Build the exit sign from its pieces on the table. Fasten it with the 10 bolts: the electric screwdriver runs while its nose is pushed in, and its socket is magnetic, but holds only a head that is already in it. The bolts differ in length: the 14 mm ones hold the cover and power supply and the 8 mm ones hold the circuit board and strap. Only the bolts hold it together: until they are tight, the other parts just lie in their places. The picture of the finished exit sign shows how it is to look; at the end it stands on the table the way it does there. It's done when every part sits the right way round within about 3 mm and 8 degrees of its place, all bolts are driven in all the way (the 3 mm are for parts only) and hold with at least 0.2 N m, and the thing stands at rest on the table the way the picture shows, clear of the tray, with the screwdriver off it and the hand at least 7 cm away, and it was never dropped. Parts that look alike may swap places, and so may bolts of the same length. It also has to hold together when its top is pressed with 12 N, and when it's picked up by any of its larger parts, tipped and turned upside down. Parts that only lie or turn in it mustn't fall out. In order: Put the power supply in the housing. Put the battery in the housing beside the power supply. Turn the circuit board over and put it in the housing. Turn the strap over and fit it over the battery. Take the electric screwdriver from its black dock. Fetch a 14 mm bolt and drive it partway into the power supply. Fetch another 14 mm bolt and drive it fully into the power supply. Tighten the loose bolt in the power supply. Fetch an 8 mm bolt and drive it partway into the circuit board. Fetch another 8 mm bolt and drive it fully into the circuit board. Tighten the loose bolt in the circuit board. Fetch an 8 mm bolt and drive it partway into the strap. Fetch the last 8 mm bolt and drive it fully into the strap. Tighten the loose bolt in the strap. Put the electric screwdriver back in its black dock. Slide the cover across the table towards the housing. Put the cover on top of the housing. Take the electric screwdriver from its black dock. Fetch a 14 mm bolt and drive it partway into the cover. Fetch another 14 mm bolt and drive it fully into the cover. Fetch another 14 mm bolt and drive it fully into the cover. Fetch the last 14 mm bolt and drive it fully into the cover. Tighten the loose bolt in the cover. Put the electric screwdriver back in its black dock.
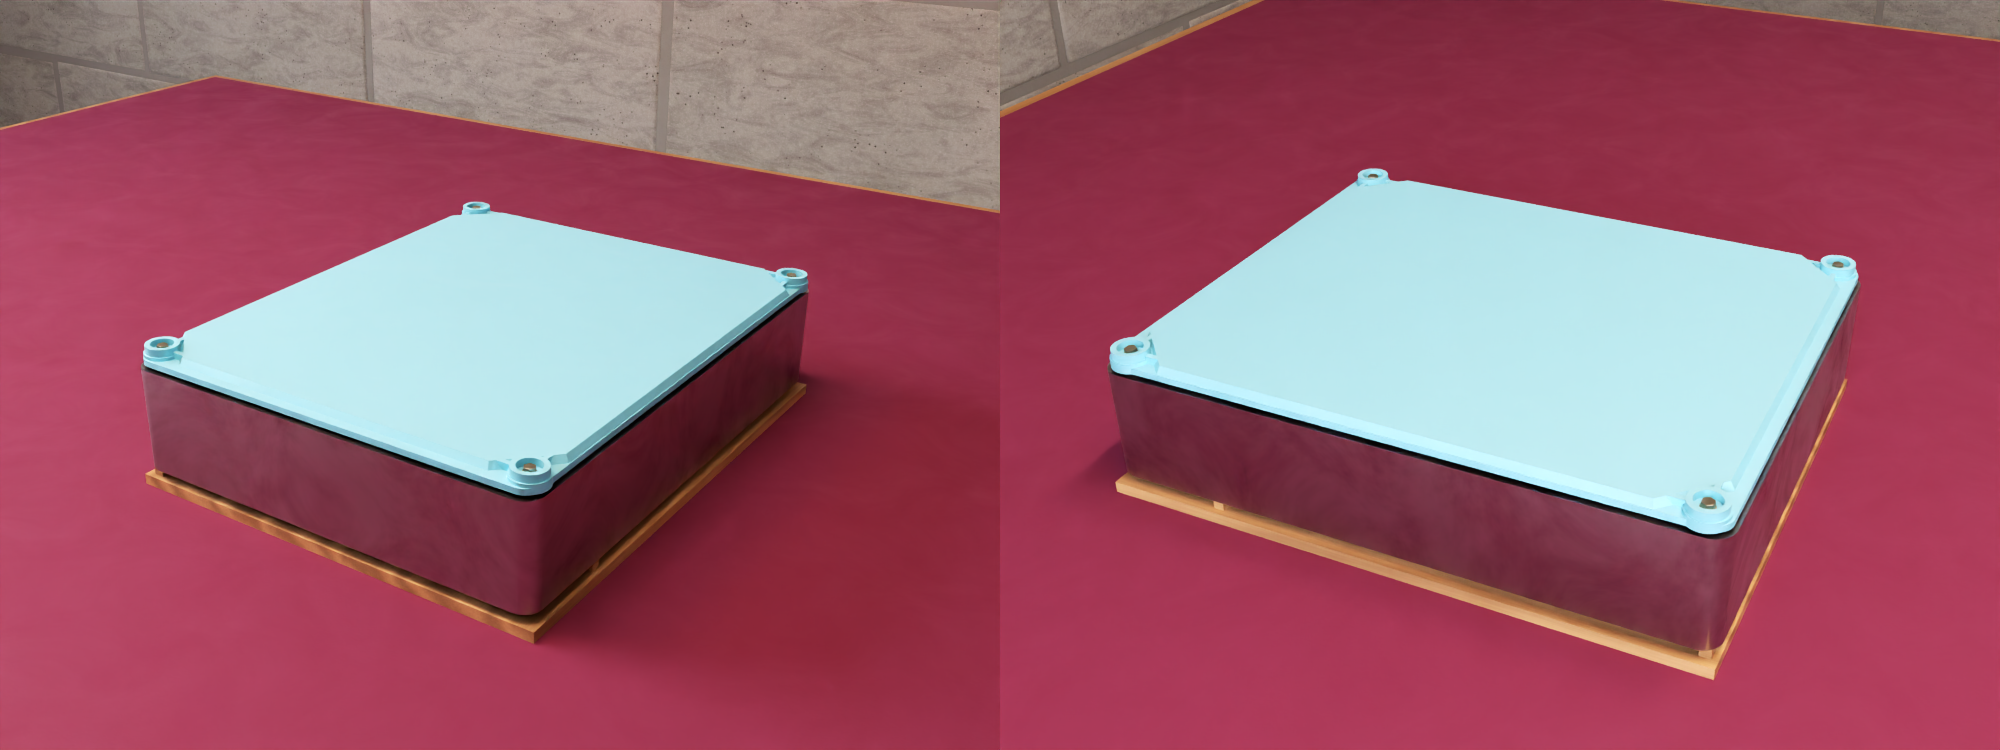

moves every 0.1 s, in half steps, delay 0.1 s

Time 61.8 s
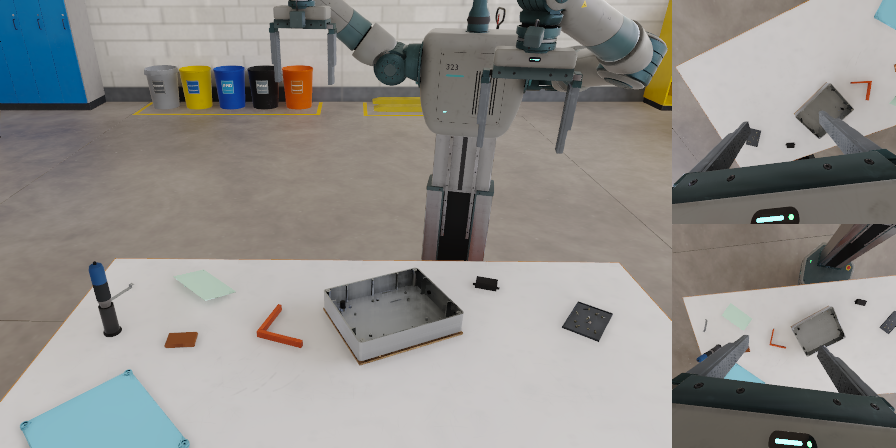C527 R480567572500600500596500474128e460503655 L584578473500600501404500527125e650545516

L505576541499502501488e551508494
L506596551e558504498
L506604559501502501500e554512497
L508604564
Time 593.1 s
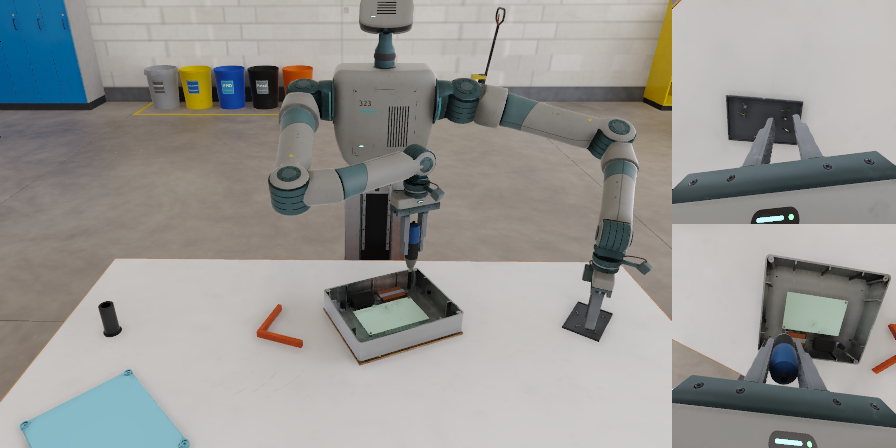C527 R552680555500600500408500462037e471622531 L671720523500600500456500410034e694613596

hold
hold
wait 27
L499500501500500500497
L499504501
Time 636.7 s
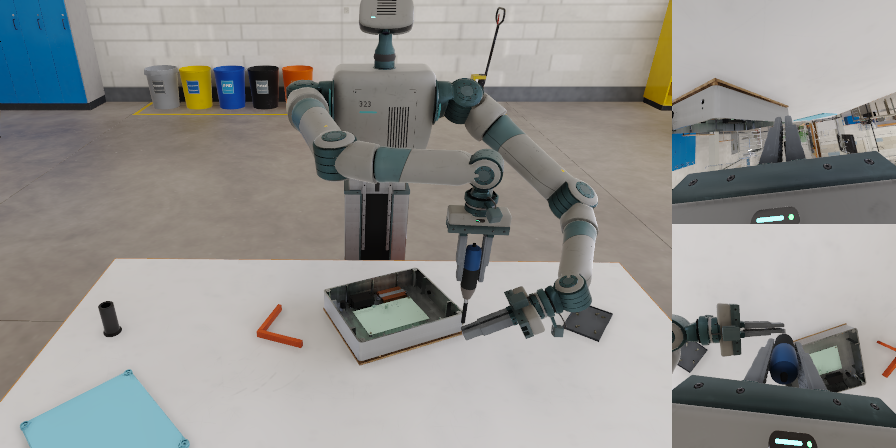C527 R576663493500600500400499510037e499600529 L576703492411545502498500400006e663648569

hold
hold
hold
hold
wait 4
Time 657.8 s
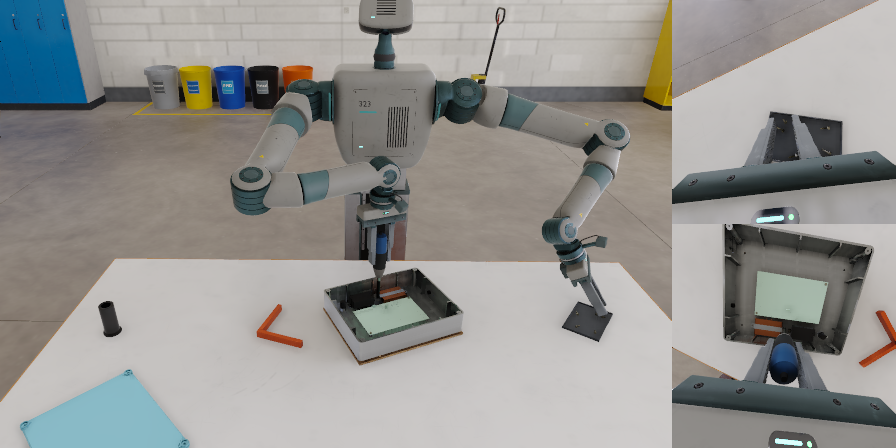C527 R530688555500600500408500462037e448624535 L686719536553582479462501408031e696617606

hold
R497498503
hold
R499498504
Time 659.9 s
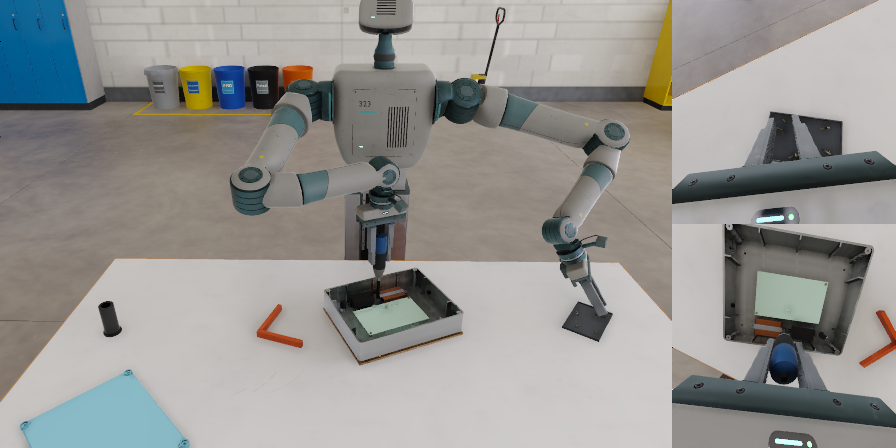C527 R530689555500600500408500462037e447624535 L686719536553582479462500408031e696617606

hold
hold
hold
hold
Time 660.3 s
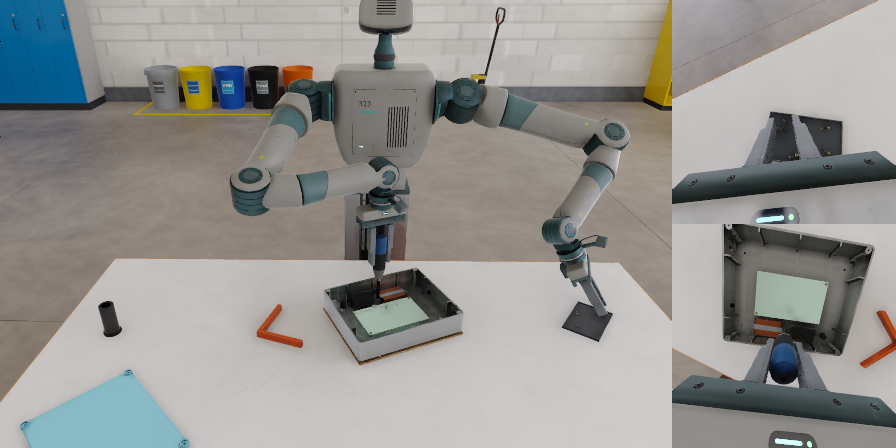C527 R530689555500600499408500462037e447625535 L686719536553582479462500408031e696617606

hold
hold
hold
hold
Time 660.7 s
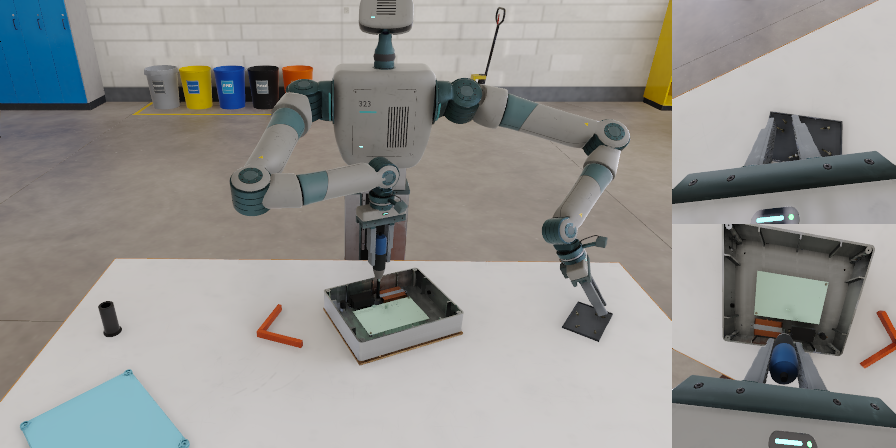C527 R530689555500600500408500462037e447625535 L686719536553582479462501408031e696617606

hold
hold
hold
hold
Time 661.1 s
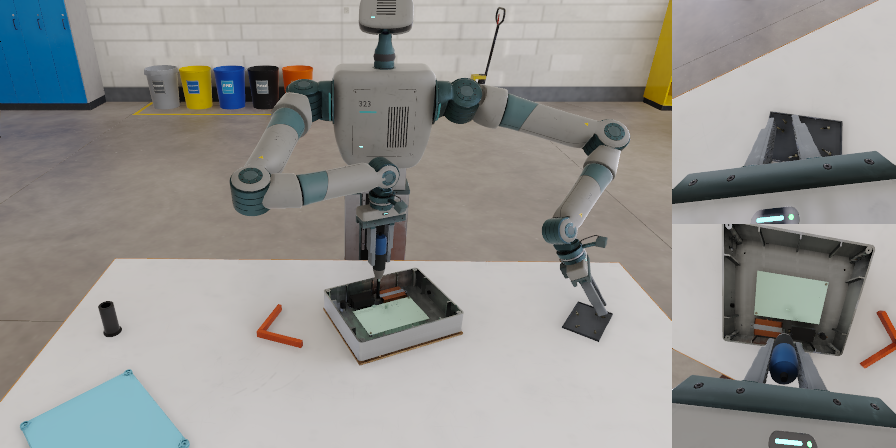C527 R530689555500600500408500462037e447625535 L686719536553582479462500408031e696617606

hold
hold
hold
hold
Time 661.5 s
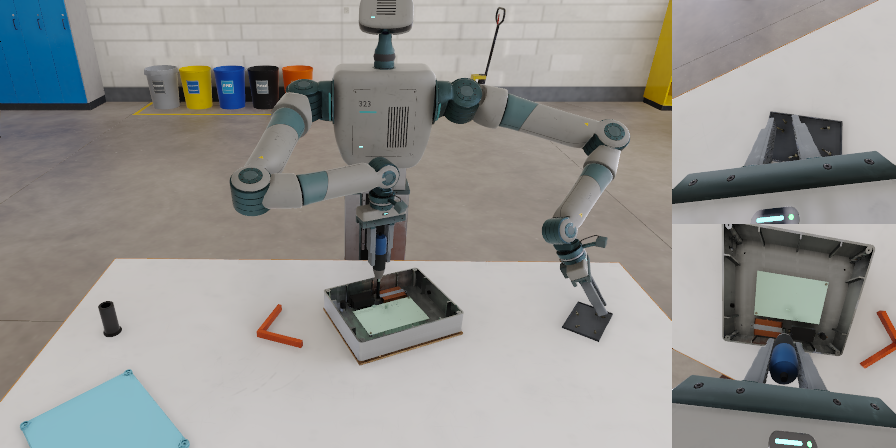C527 R530689555500600500408500462037e447625535 L686719536553582479462500408031e696617606

hold
hold
hold
hold
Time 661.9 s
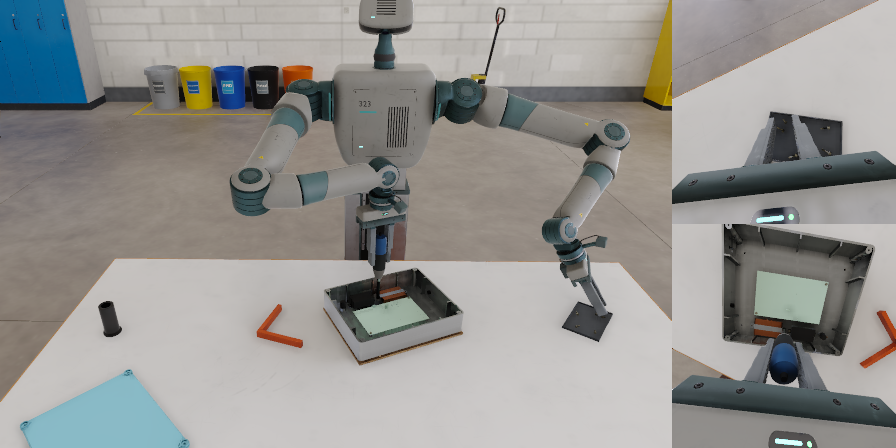C527 R530689555500600500408500462037e447625535 L686719536553582479462500408031e696617606

hold
hold
hold
R499498501
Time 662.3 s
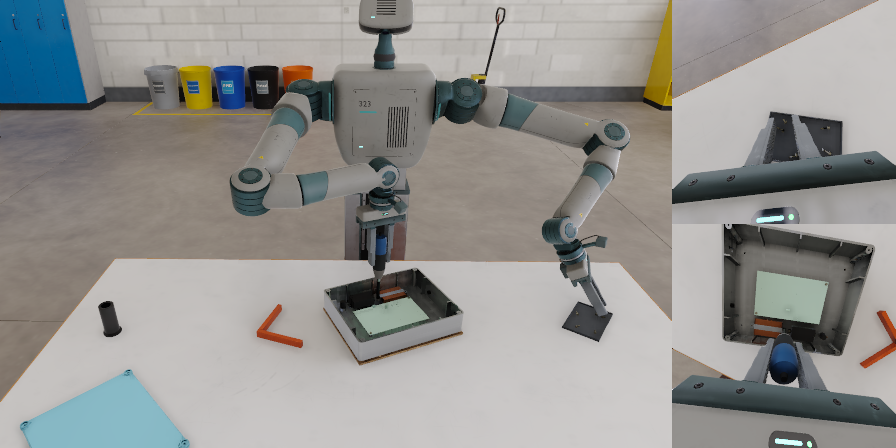C527 R530689555500600500408500462037e447625535 L686719536553582479462500408031e696617606

R499496501
R499494501
hold
hold
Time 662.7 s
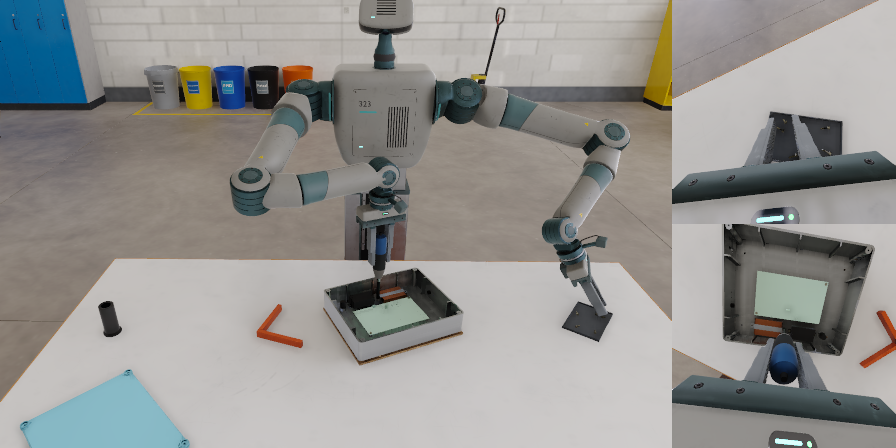C527 R530689555500600500408500462037e447625535 L686719536553582479462501408031e696617606

hold
hold
hold
hold
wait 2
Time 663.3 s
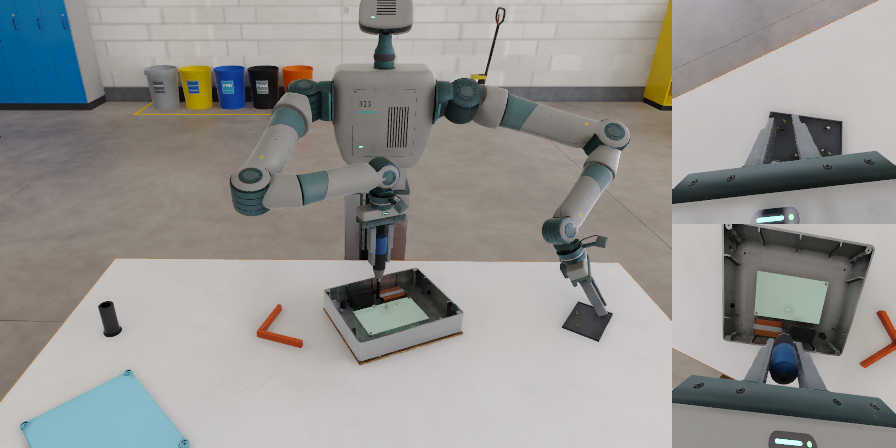C527 R530689555500600500408500462037e447625535 L686719536553582479462501408031e696617606

hold
hold
hold
hold
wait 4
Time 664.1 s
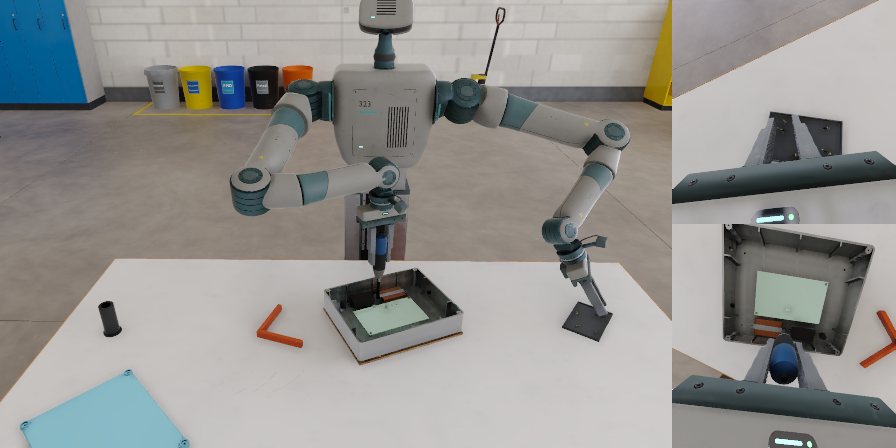C527 R530689555500600500408500462037e447625535 L686719536553582479462501408031e696617606

hold
hold
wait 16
R499494501
R499490501
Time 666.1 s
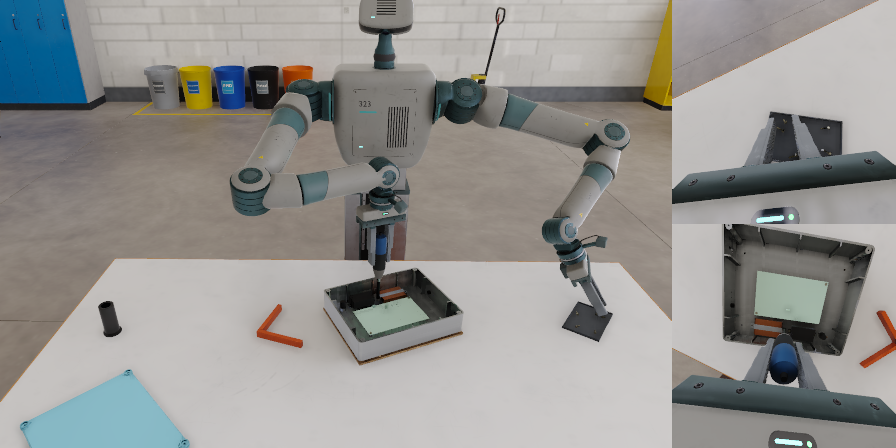C527 R530689555500600500408500462037e447625535 L686719536553582479462501408031e696617606

R500486503
R500482503
R500482503
R499486501
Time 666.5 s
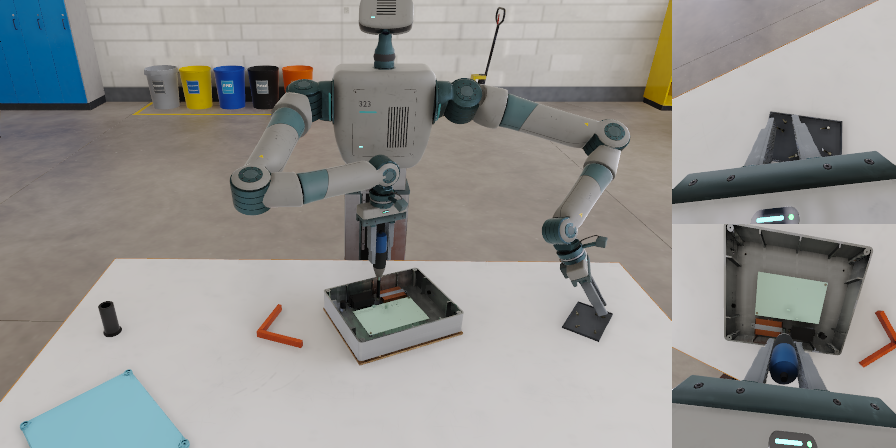C527 R530687555500600500407500462037e448624535 L686719536553582479462501408031e696617606

R497488503
R497488503
R497486503
R497482503
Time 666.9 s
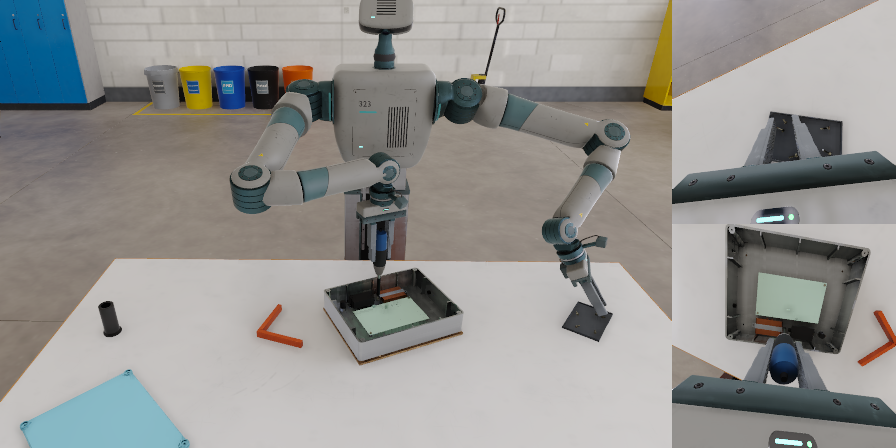C527 R530686555500600500407500462037e448623534 L686719536553582479462501408031e696617606

R499480504
R499476504
R499474504
R496474504
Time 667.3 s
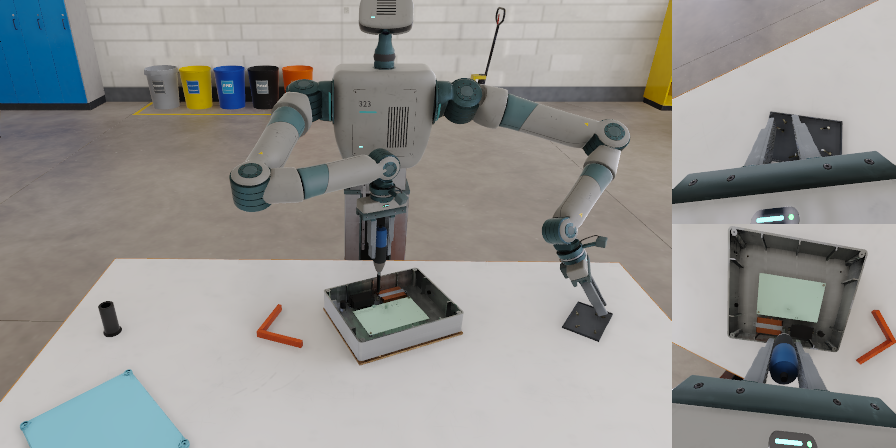C527 R530683555500600500408500462037e448621534 L686719536553582479462501408031e696617606

R494476506
R494480506
R496484504
hold
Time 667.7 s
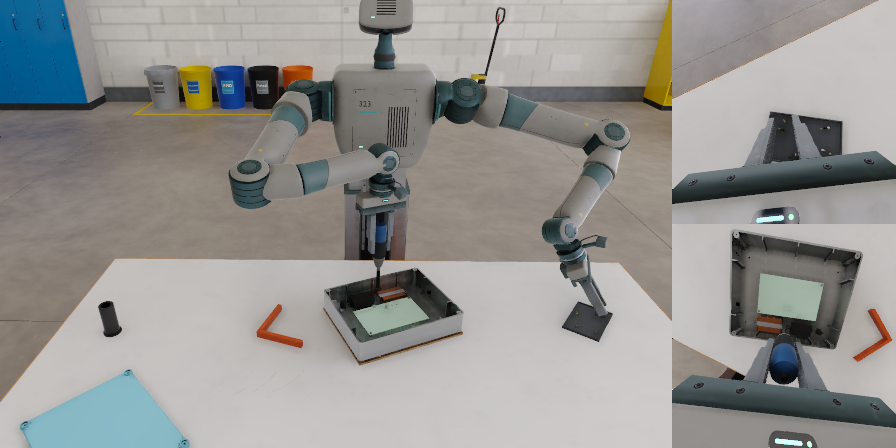C527 R529680555500600500408500462037e448619533 L686719536553582479462501408031e696617606

R497492503
hold
hold
hold
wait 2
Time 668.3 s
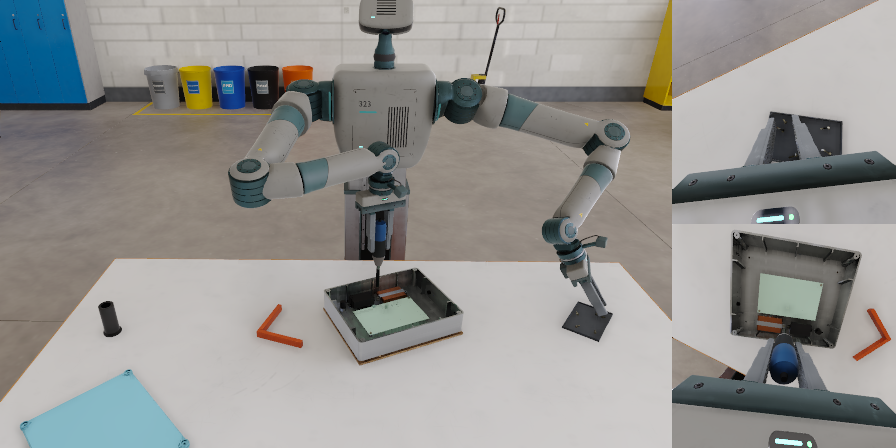C527 R529679556500600500408500462037e448619533 L686719536553582479462501408031e696617606

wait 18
L499498501500500500503
hold
L500500500500500500497
L504504499
L506508497500500500497
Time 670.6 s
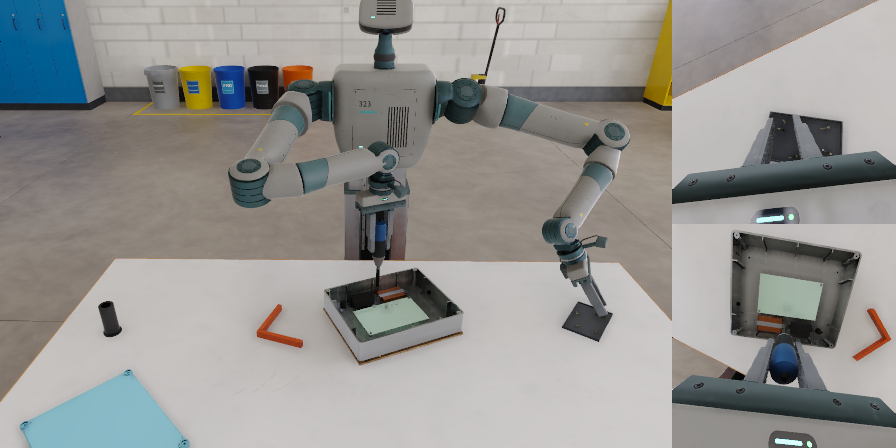C527 R529679556500600500408500462037e448619533 L686719536553582479462501408030e696617606

L506510497
L506510497500500500497
L506508497
L504508499499500499497
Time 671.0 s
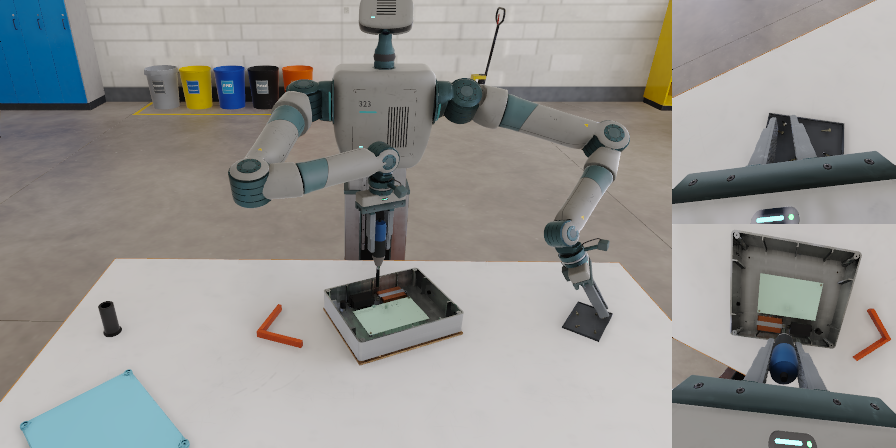C527 R529679556500600500408500462037e448619533 L687721535553582479462501408024e696618605

L503506500
L503506500500500500497
hold
L501502501500500500497
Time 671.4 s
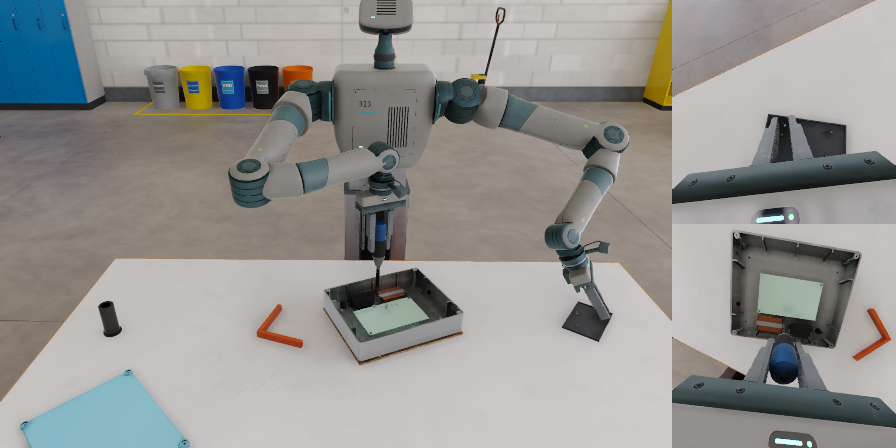C527 R529679556500600500408500462037e448619533 L688722534553582479462501408018e696619605

L501500501
L501500501
L501500501
L500500500
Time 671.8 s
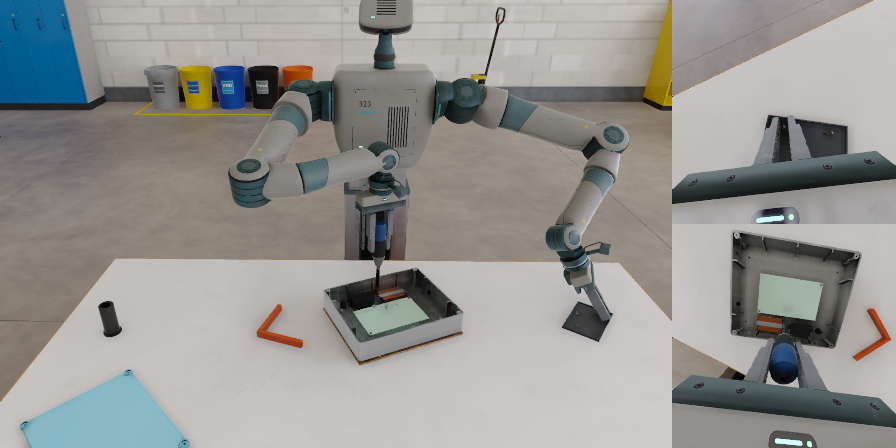C527 R529679556500600500408500462037e448619533 L689723534553582479462501408015e696619605

L500500500
L500500500500500500503
L499498501500500500503
L499498501500500500496
